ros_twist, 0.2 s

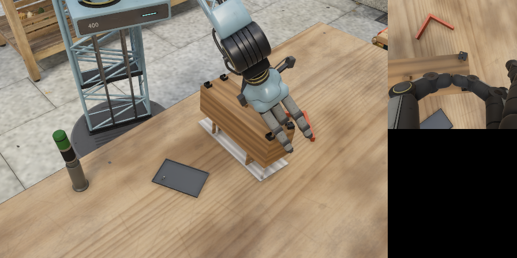R 793 293 973, -6 43 -90, 100 8 -3, 0, tips 0 -13 158, 30 106 170, 0 9 160, -30 107 170. Base. Camera 1377 -184 1638, -65 28 -71, 39 92 0

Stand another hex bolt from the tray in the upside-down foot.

twist: {linear: {x: 0.017, y: 0.048, z: 0.007}, angular: {x: -0.66, y: -0.06, z: -0.09}}
gripper: {position: 0.000}
thumb: {thumb_x: 0.000, thumb_y: 0.000, thumb_z: 0.000}
index: {index_x: 0.000, index_y: 0.000, index_z: 0.000}
middle: {middle_x: 0.000, middle_y: 0.000, middle_z: 0.000}
ring: {ring_x: 0.000, ring_y: 0.000, ring_z: 0.000}
cmd_vel: {linear: {x: 0.000, y: 0.000}, angular: {z: 0.00}}
